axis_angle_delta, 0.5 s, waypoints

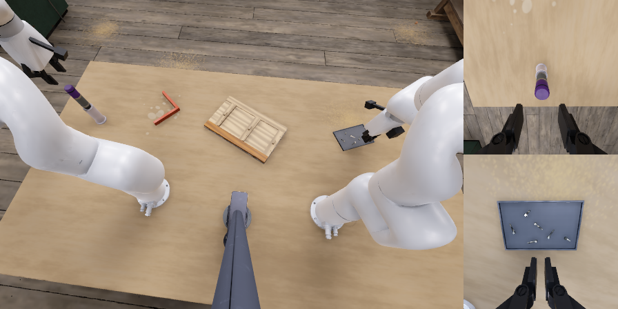R 360 -483 82, 0 1 -100, 39 -92 -1, 11. L 357 660 276, 0 0 -100, -100 0 0, 50. Camera -100 7 785, 41 5 -91, 12 -99 0

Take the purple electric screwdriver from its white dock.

right position: 0.1 -0.3 -0.9; rotation: -0.96 -0.20 -0.17 0.4
left position: 0.0 0.0 0.0
